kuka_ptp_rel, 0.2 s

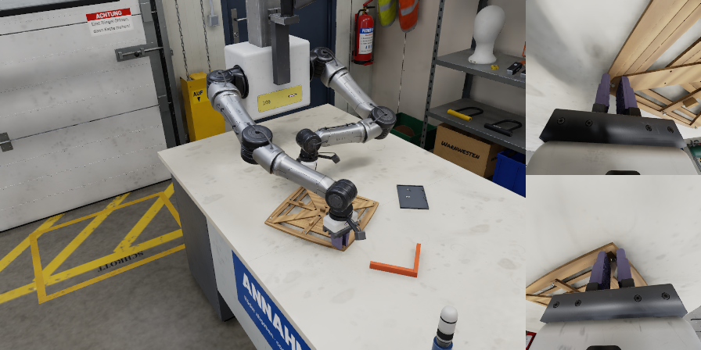R joints 77 12 -91 37 -94 78 -160, 701 -174 26, -1 1 -100, 9 -100 -1, 14. L joints 62 11 -89 110 63 -95 146, 356 -49 26, 0 1 -100, 75 -66 0, 14. Torso joints 261. Base. Camera 1524 -851 896, -77 40 -51, 49 87 -6

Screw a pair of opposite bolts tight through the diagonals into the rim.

R: PTP_REL {A1 0.03, A2 0.07, A3 -0.07, A4 0.17, A5 -0.11, A6 -0.10, A7 -0.03}
R: GRIP(6.0)
L: PTP_REL {A1 0.03, A2 0.01, A3 -0.02, A4 0.00, A5 0.01, A6 0.03, A7 -0.49}
L: GRIP(6.0)
